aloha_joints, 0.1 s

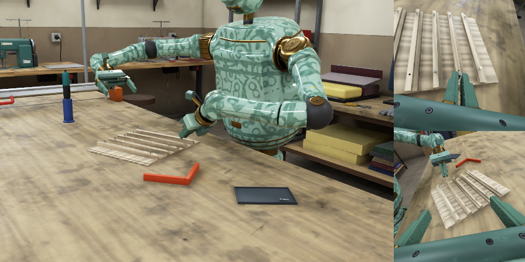R joints 94 69 -91 86 -48 83 -117, 527 -274 167, 0 92 -40, 100 0 0, 110. L joints 62 51 -66 117 -106 55 -49, 455 67 60, 7 -77 -63, -100 -8 0, 6. Torso joints 212. Base. Camera 1206 1175 439, -57 -78 -26, -81 58 2
[1.077, 0.883, -1.148, 2.050, -1.850, 0.968, -0.860, 0.05, 1.638, 1.196, -1.583, 1.495, -0.842, 1.443, -2.038, 1.00, 0.212, 0.000, 0.000, 0.000]

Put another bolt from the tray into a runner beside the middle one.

[1.072, 0.879, -1.152, 2.045, -1.855, 0.964, -0.860, 0.00, 1.638, 1.196, -1.583, 1.494, -0.842, 1.443, -2.038, 1.00, 0.212, 0.000, 0.000, 0.000]
